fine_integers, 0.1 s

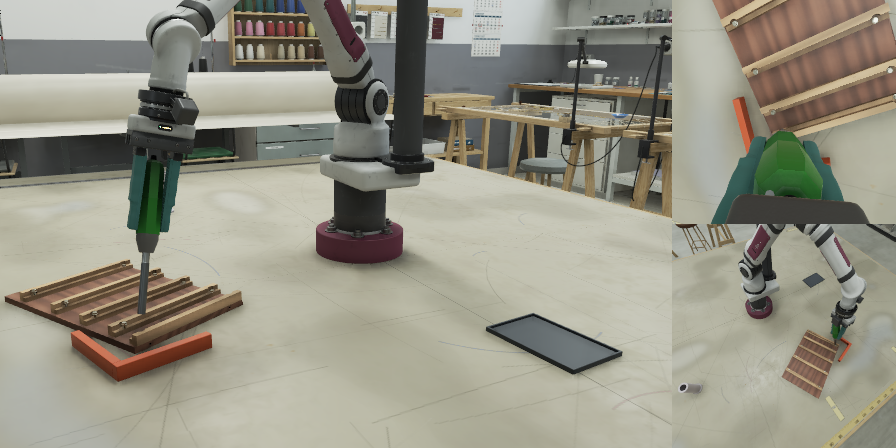R 431 200 156, 21 6 -98, -98 -1 -21, 29. Camera 574 1058 379, -43 -87 -26, -90 44 0
43094,19995,15602,-21036,20592,-1606,2919

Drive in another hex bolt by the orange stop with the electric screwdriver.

42896,20567,15990,-23628,17578,-3403,0
